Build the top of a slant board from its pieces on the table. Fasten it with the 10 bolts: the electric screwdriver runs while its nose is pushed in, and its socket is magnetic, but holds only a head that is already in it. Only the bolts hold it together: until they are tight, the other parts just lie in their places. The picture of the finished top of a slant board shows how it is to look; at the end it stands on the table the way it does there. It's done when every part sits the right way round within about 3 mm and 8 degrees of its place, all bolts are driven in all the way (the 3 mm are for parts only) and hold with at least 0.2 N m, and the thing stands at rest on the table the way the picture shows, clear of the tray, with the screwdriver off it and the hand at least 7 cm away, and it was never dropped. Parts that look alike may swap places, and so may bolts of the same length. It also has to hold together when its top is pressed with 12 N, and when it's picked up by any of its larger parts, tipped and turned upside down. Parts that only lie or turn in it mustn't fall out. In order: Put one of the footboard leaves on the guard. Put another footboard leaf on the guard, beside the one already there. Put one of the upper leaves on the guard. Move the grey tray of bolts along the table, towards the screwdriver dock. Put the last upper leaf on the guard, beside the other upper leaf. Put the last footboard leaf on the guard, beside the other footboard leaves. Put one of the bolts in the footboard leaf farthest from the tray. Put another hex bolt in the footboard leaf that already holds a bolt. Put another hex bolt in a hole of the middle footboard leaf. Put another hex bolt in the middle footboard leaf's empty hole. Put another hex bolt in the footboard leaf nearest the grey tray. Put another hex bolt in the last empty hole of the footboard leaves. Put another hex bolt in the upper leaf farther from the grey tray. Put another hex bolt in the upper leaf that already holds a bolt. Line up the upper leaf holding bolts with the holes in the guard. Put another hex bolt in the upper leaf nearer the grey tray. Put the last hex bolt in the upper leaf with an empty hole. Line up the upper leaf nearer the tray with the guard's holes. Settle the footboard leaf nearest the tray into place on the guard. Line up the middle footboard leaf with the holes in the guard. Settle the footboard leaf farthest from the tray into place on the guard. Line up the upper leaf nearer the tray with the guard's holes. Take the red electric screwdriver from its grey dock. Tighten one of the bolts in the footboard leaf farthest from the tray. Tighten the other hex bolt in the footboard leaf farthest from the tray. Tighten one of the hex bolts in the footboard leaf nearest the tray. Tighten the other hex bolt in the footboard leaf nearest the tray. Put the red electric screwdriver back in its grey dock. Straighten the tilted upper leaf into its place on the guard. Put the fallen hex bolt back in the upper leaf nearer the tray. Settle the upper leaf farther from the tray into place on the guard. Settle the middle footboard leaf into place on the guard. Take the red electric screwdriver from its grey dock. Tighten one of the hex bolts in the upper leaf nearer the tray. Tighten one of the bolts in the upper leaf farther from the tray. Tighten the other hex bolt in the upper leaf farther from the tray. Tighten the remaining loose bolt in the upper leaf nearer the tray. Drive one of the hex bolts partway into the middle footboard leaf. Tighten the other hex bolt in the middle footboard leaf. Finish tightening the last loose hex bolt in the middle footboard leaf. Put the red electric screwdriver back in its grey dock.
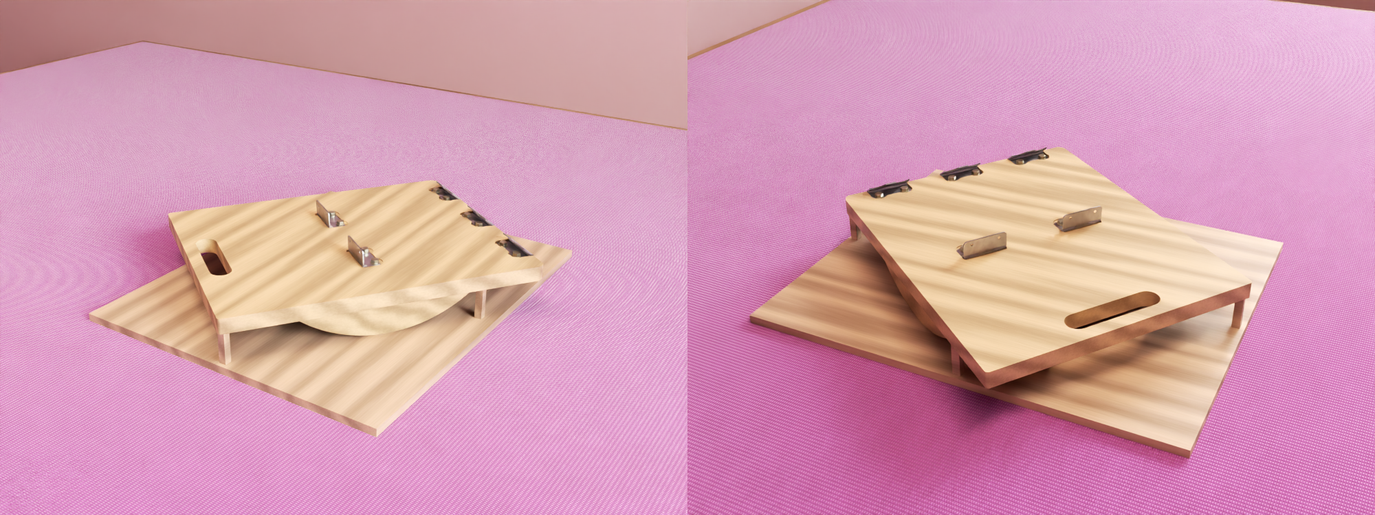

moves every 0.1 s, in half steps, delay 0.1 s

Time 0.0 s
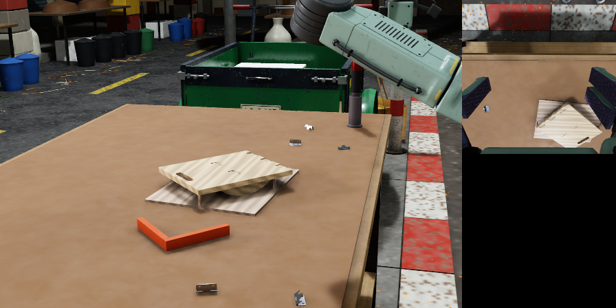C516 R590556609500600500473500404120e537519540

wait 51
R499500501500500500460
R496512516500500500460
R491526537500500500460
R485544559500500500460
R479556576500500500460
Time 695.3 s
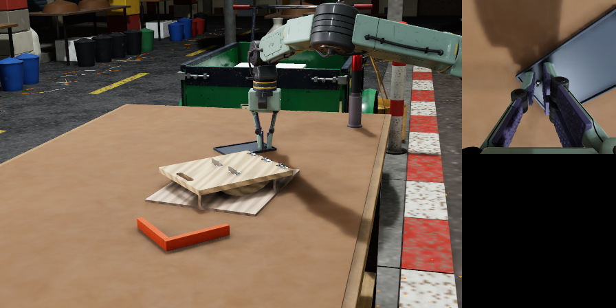C516 R519615674500600500401500514010e552532593

hold
R500502500500500500495
hold
hold
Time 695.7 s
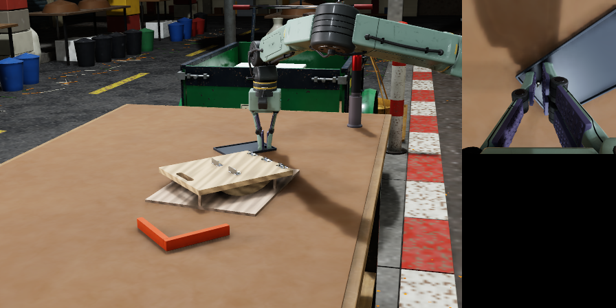C516 R519615674500600500401500514007e552532593

hold
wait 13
R500500500
R499482499
R497458494
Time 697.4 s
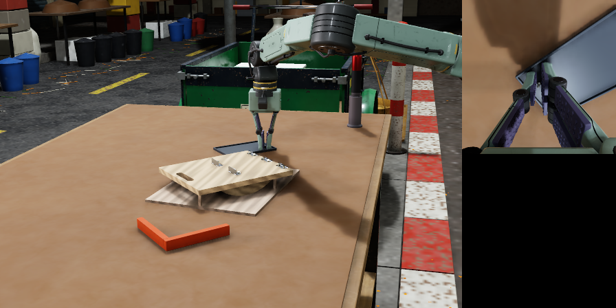C516 R519615674500600500401500514006e552532593

R492432486500510500500
R488420479500522500500
R481438474500544500500
R478470471499564499500
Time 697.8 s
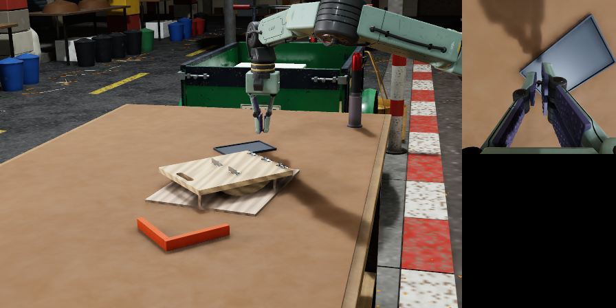C516 R517601670499600500403499525006e554526590

R476492470499576499500
R476498467500580500500
R476500467500582500500
R476502470500582500500
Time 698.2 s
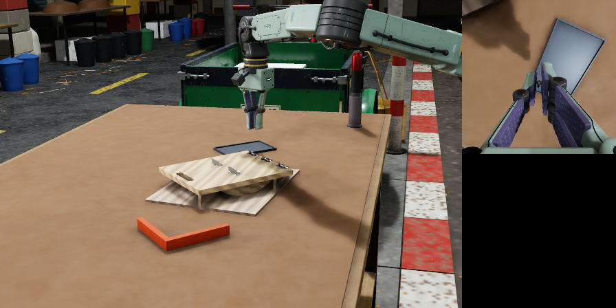C516 R512599664500600500431500572006e554527585

R476502470500582500500
R478500469500584500500
R481498469500582500500
R482500470500582500500
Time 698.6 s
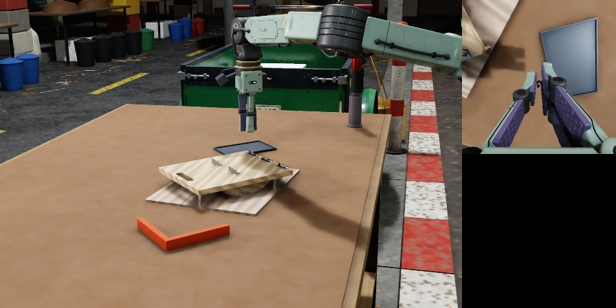C516 R507599657500600500484500599006e554531581

R481502471500580500500
R478502471499580501500
R481502471499582501500
R481502471500584500500
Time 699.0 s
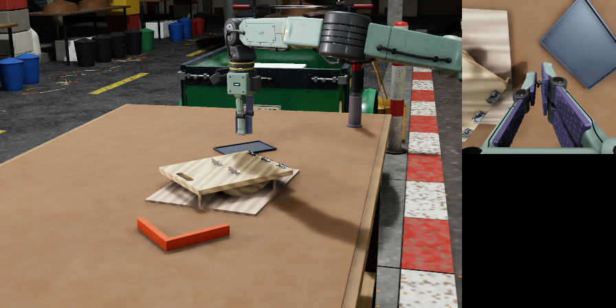C516 R503599651500600500542501591006e554534577

R481500471500582500500
R481498469500582500500
R483498469500582500500
R483502469500584500500
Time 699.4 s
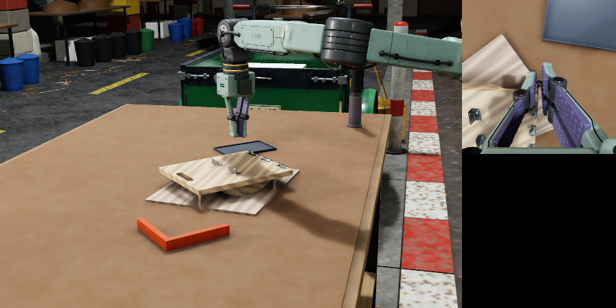C516 R499599645500600500586500551006e555537574

R483502466500584500500
R482500464500582500500
R482498464500582500500
R482498467499582501500
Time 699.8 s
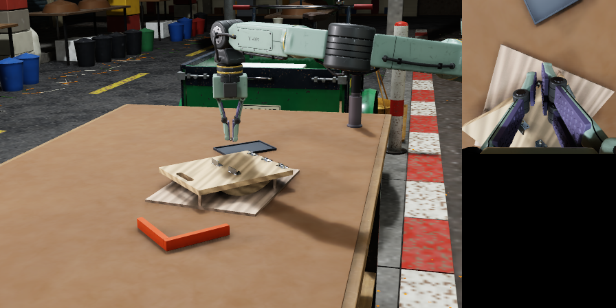C516 R495599638500600500600500493006e556539571

R481500466499580501500
R483502466500580500500
R485504464500580500500
R485504464500578500500
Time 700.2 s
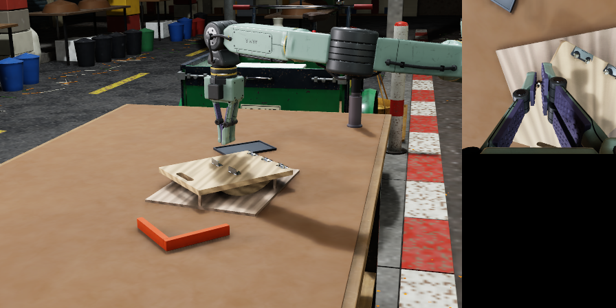C516 R491599630500600500579500438006e557541568

R488512476500556500500
R493524487500532500500
R497522497500514500500
R499510499
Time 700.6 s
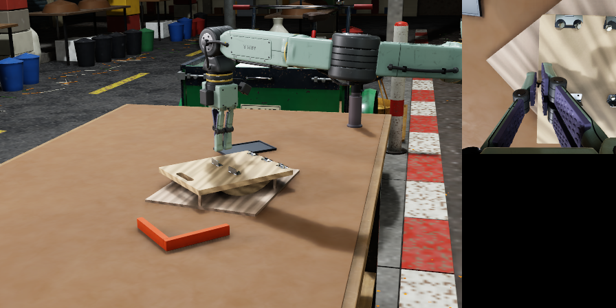C516 R489603626500600500553500415006e557543566

hold
R500500500
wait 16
R500502500500498500500
R500504500500488500500
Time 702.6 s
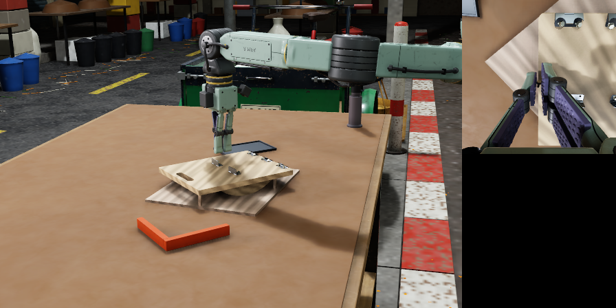C516 R489603626500600500552500415006e557544566

R500506500500480500500
R500508500500478500500
R500508500500480500500
R500508500500486500500
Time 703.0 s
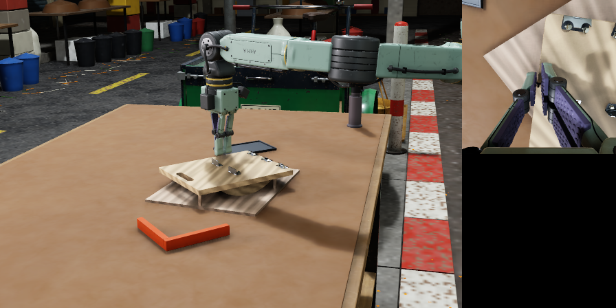C516 R489604626500600500563500423006e557544566

R500508500500492500500
hold
R501502501500498500513
hold
